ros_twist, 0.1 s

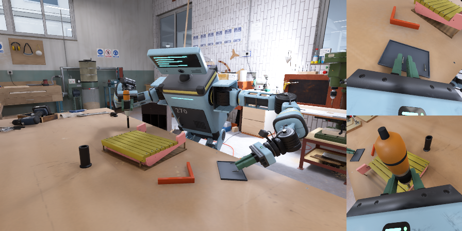R 546 -116 960, 58 58 -57, 70 -71 0, 35. L 512 498 792, 50 -70 -50, -81 -58 0, 13. Base. Camera 1240 719 1153, -78 -59 -22, -60 80 0

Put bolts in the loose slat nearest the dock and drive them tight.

right_twist: {linear: {x: -0.008, y: 0.001, z: -0.023}, angular: {x: 0.00, y: 0.00, z: 0.00}}
right_gripper: {position: 0.000}
left_twist: {linear: {x: 0.000, y: 0.000, z: 0.000}, angular: {x: 0.00, y: 0.00, z: 0.00}}
left_gripper: {position: 0.013}
cmd_vel: {linear: {x: 0.000, y: 0.000}, angular: {z: 0.00}}
